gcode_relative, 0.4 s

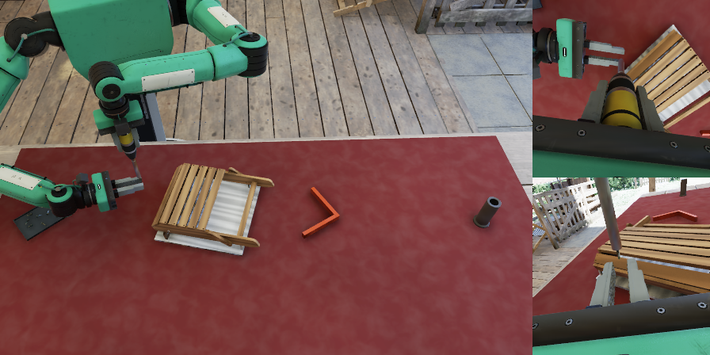R 506 -91 116, 3 99 -11, 100 -3 -1, 16. L 507 -83 278, 0 0 -100, 3 100 0, 34. Base. Camera 1401 -94 1136, -58 27 -77, 41 91 1

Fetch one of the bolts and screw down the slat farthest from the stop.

T1 G91 G1 X0.2 Y1.3 Z0.1 A-0.3 B-0.1 C0.0 S16.1
T2 G91 G1 X40.2 Y7.3 Z-0.6 A0.0 B0.0 C0.0 S0.3
